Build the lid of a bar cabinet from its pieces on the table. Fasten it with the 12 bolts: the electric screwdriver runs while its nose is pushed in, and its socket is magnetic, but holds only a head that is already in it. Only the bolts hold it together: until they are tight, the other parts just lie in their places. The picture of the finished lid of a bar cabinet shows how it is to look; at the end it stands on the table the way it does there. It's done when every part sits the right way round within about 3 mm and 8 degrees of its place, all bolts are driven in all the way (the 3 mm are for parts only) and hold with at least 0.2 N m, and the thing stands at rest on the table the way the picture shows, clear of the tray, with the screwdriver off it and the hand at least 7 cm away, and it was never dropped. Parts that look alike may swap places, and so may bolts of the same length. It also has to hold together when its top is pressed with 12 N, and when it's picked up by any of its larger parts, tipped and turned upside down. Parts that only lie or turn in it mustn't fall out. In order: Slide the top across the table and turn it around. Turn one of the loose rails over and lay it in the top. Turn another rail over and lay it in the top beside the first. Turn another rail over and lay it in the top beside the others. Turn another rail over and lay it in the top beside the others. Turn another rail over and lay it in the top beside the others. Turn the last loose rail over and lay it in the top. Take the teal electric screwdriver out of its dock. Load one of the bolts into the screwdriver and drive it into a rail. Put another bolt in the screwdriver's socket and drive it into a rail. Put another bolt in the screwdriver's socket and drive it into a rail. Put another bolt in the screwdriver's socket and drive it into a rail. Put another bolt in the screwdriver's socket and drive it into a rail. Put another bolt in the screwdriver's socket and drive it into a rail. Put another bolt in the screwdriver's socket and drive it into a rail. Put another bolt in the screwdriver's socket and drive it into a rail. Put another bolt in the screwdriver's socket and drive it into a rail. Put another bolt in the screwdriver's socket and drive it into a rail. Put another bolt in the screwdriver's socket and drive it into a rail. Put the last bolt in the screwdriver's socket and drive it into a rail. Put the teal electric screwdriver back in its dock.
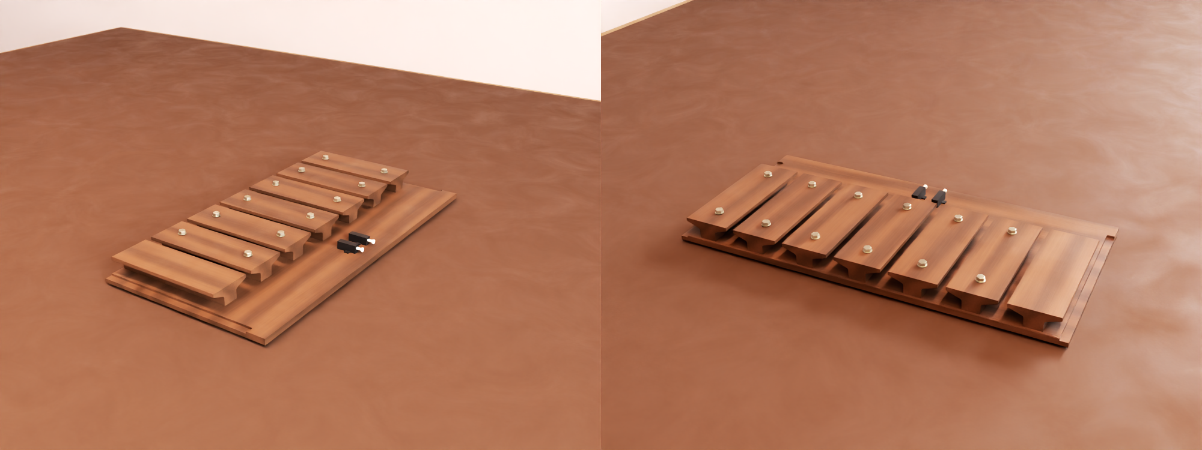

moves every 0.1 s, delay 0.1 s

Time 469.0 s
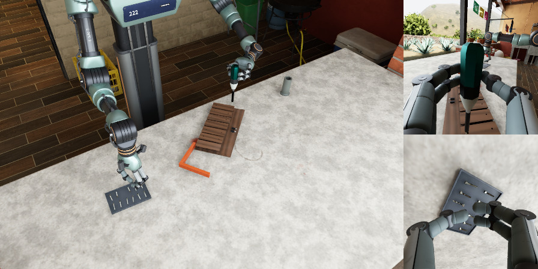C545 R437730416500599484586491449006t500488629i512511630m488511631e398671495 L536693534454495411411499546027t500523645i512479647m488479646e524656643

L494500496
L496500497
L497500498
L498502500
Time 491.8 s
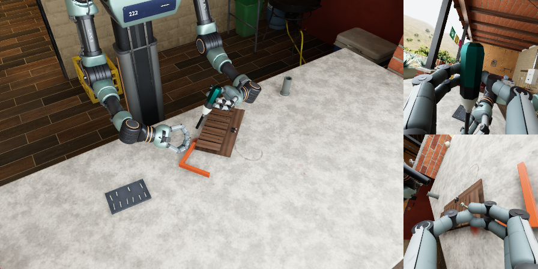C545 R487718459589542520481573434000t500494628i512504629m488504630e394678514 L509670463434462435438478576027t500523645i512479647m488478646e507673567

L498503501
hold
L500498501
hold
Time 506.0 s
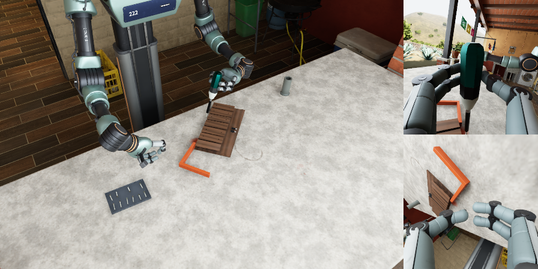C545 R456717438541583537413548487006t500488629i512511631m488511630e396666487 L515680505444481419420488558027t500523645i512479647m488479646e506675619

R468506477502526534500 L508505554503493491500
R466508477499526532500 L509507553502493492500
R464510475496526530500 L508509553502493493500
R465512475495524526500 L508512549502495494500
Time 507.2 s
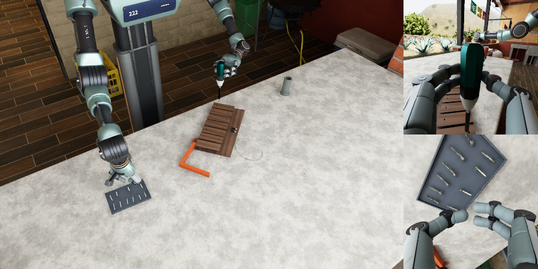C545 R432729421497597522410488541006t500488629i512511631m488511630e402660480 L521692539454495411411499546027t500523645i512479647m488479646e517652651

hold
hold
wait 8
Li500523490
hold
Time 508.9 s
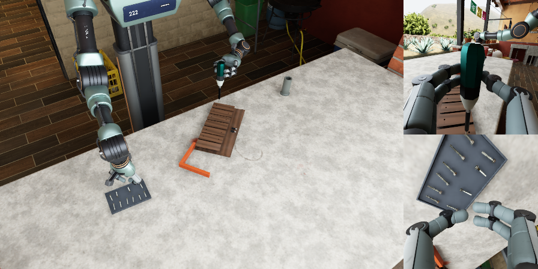C545 R432729421497597522410488541006t500488629i512511631m488511630e402660480 L521692539454495411411499546027t500523645i512480646m488479646e518652651

hold
hold
hold
hold
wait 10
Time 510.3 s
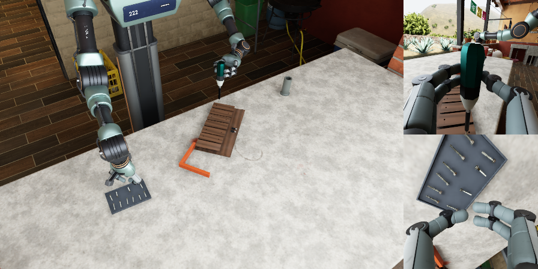C545 R432729421497597522410488541006t500488629i512511631m488511630e402660480 L521692539454495411411499546027t500523645i512480646m488479646e518652651

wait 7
Li500522491
hold
hold
hold
hold
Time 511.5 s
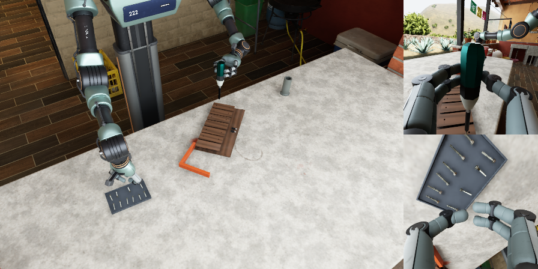C545 R432729421497597522410488541006t500488629i512511631m488511630e402660480 L521692539454495411411499546027t500523645i512480646m488479646e518652651

hold
L498499500
L497500499
L495501498
L495501498
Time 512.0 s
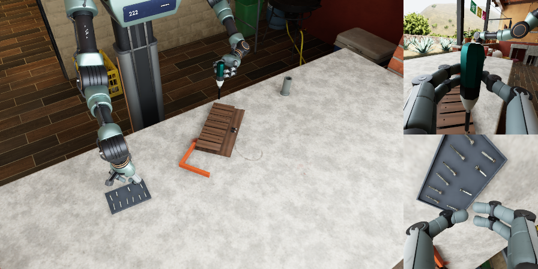C545 R432729421497597522410488541006t500488629i512511631m488511630e402660480 L521692539454495411411499546027t500523645i512480646m488479646e516653651

L494501498
L495501498
L495501498
L496501499
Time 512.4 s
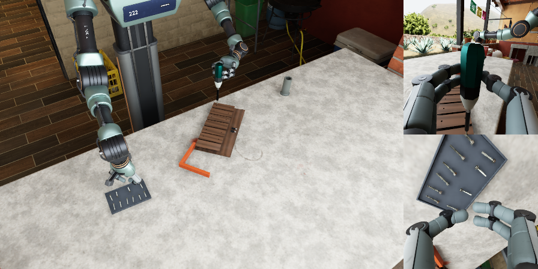C545 R432729421497597522410488541006t500488629i512511631m488511630e402660480 L519693538454495411411499546027t500523645i512480646m488479646e514655650

L498502500
L499503500
L499504500
L499504500
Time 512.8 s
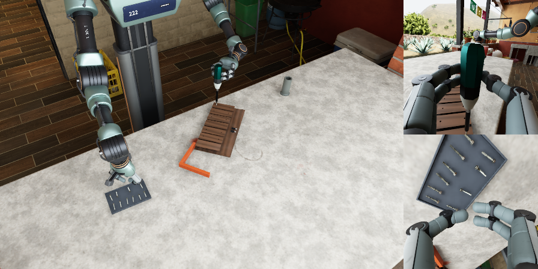C545 R432729421497597522410488541006t500488629i512511631m488511630e402660480 L518695537454495411411499546027t500523645i512480646m488479646e512656649

L499504500
L499503500
L499504500
L499504500
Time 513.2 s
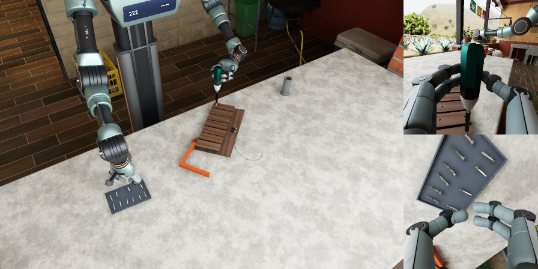C545 R432729421497597522410488541006t500488629i512511631m488511630e402660480 L518697537454495411411499546027t500523645i512480646m488479646e511658648

L499504501
L499503501
hold
L499498501
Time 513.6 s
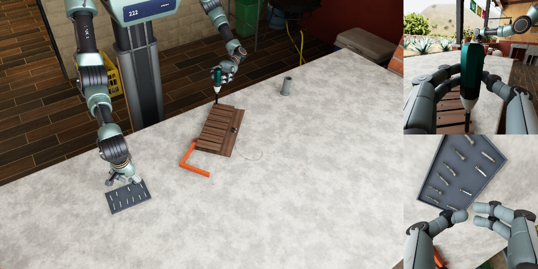C545 R432729421497597522410488541006t500488629i512511631m488511630e402660480 L518699537454495411411499546027t500523645i512480646m488479646e510659647

L500498501
hold
hold
hold
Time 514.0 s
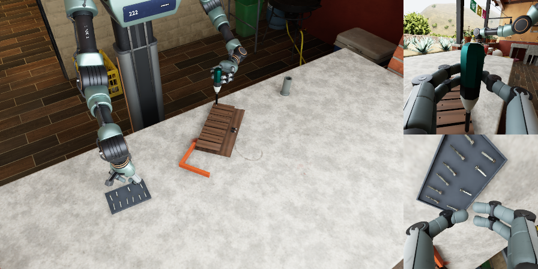C545 R432730421497597522410488541006t500488629i512511631m488511630e402660480 L518698537454495411411499546027t500523645i512480646m488479646e510659647

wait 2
L499499500
L499501500
L499502500
L500504501
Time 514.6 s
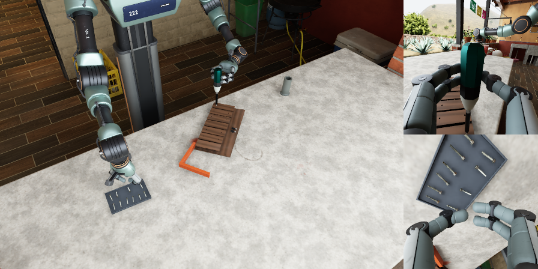C545 R432729421497597522410488541006t500488629i512511631m488511630e402660480 L518699537454495411411499546027t500523645i512480646m488479646e510659647

hold
hold
L500502500
L500503500
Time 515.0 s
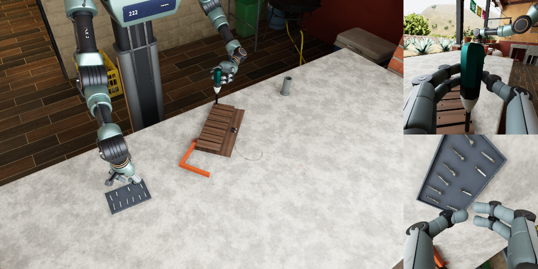C545 R432729421497597522410488541006t500488629i512511631m488511630e402660480 L518699537454495411411499546027t500523645i512480646m488479646e510660646

L500503501t500473488
L500503503
L500503503
hold
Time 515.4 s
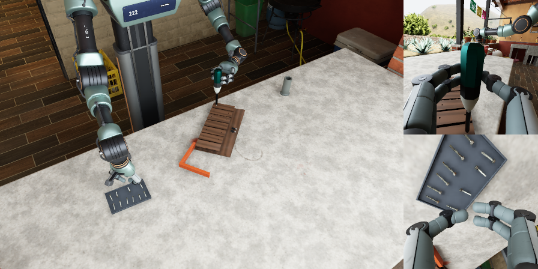C545 R432729421497597522410488541006t500488629i512511631m488511630e402660480 L518699537454495411411499546027t500523645i512480646m488479646e510660646

L499504502
hold
L499503501
L499503501
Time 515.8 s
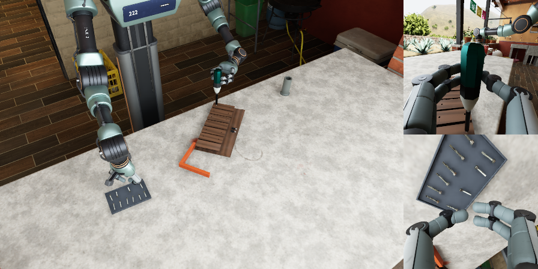C545 R432729421497597522410488541006t500488629i512511631m488511630e402660480 L518700537454495411411499546027t500523645i512480646m488479646e510660646

L499503501
L499503501
L500504501
hold
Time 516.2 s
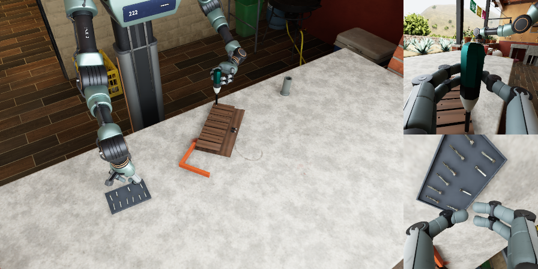C545 R432729421497597522410488541006t500488629i512511631m488511630e402660480 L518700537454495411411499546027t500523645i512480646m488479646e509660646

L500503501
L501503501
hold
L500504502
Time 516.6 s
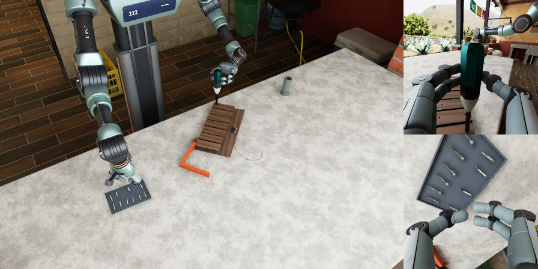C545 R432729421497597522410488541006t500488629i512511631m488511630e402660480 L518700537454495411411499546027t500523645i512480646m488479646e509660645

hold
hold
hold
L500504502
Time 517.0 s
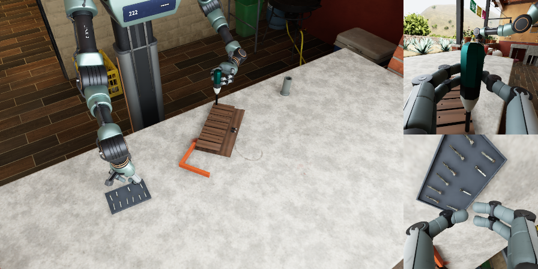C545 R432729421497597522410488541006t500488629i512511631m488511630e402660480 L518700537454495411411499546027t500523645i512480646m488479646e509660645

hold
hold
Li500522492
hold
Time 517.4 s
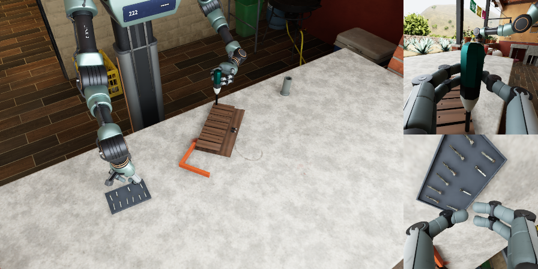C545 R432729421497597522410488541006t500488629i512511631m488511630e402660480 L518700537454495411411499546027t500523645i512480646m488479646e509661645

hold
L500504502
hold
hold
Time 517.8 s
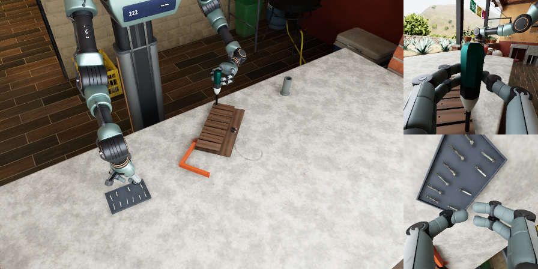C545 R432729421497597522410488541006t500488629i512511631m488511630e402660480 L518701537454494411411499546027t500523645i512479646m488479646e509661645

hold
hold
hold
hold
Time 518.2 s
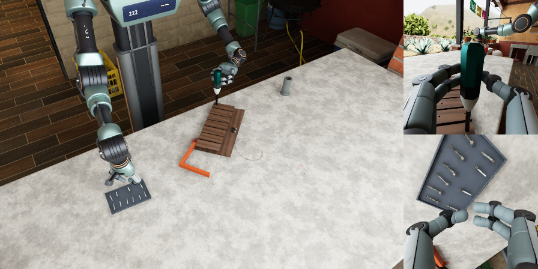C545 R432729421497597522410488541006t500488629i512511631m488511630e402660480 L518701537454495411411499546027t500523645i512479646m488479646e509661645

L500504501
hold
hold
hold
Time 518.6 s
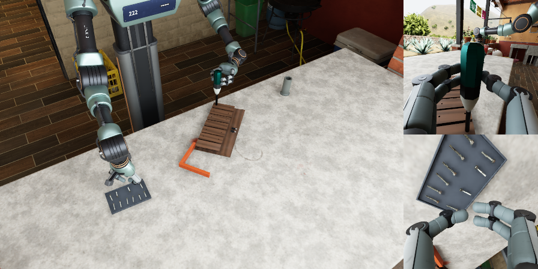C545 R432729421497597522410488541006t500488629i512511631m488511630e402660480 L518701537454494411411499546027t500523645i512479646m488479646e509661645

hold
hold
L500504502
hold
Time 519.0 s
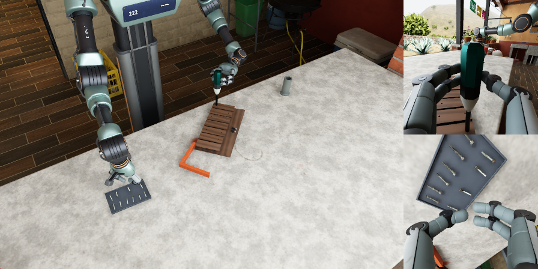C545 R432729421497597522410488541006t500488629i512511631m488511630e402660480 L518701537454495411411499546027t500523645i512479646m488479646e509661645

hold
hold
hold
hold
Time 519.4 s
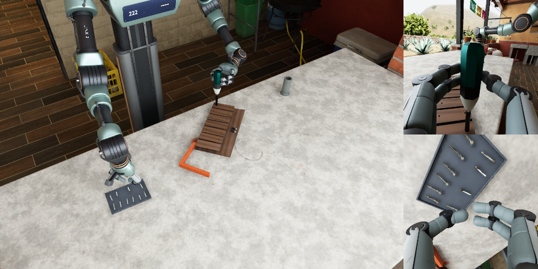C545 R432729421497597522410488541006t500488629i512511631m488511630e402660480 L518701537454495411411499546027t500523645i512479646m488479646e509661645

hold
Li500521492m500519493
L499504502t500470486i500519493m500517494
Lt500471487m500519493
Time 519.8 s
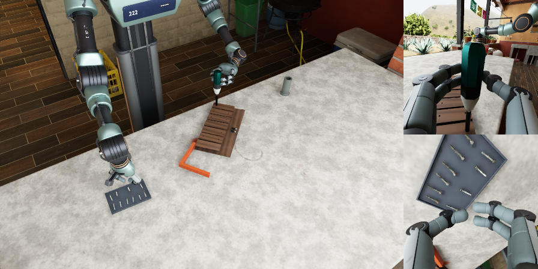C545 R432729421497597522410488541006t500488629i512511631m488511630e402660480 L518701537454494411411499546027t500524645i512480646m488480645e509661645

Li500521492
hold
hold
hold
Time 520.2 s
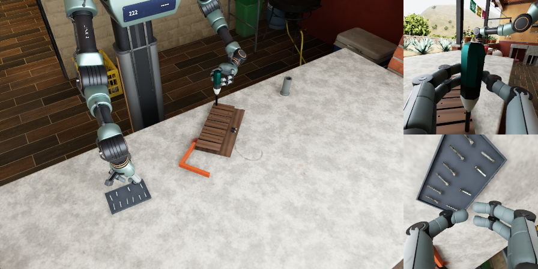C545 R432729421497597522410488541006t500488629i512511631m488511630e402660480 L518701537454494411411499546027t500524645i512480646m488479645e509661645

hold
hold
hold
hold
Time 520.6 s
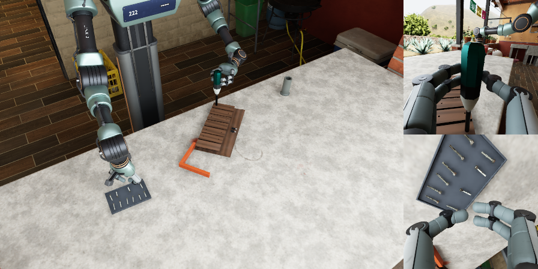C545 R432729421497597522410488541006t500488629i512511631m488511630e402660480 L518701537454494411411499546027t500524645i512480646m488479645e509661645

hold
hold
hold
hold
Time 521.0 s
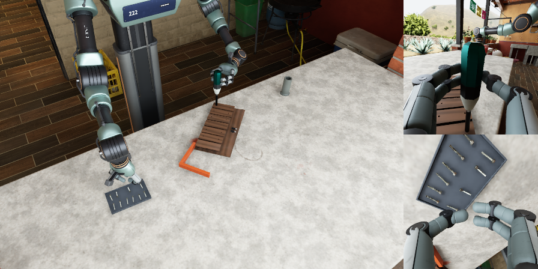C545 R432729421497597522410488541006t500488629i512511631m488511630e402660480 L518701537454494411411499546027t500524645i512480646m488479645e509661645

hold
hold
Lm500519493
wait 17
Lm500519494
hold
hold
Lm500519493
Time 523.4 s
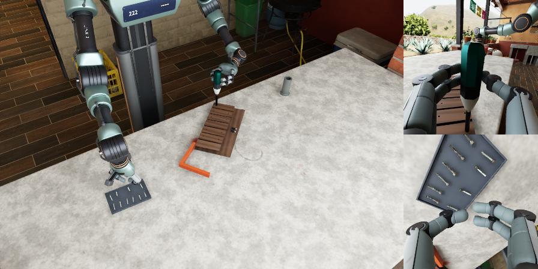C545 R432729421497597522410488541006t500488629i512511631m488511630e402660480 L518701537454494411411499546027t500523645i512480646m488479646e509661645

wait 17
L500503502
R500501501 L500501502
R500504501 L500498502t500472487
R500510501500499500500 L501496499503500500500
